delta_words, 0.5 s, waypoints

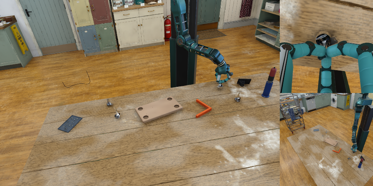R 526 816 1234, 0 100 0, -98 0 21, 1, tips 0 -9 137, 8 4 136, -8 4 137. Base. Camera 870, -6 56 82, 99 11 0

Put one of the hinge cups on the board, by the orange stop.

R left 161 up 40 near 85 cw 11 close 1t500505497i496497497m506495495
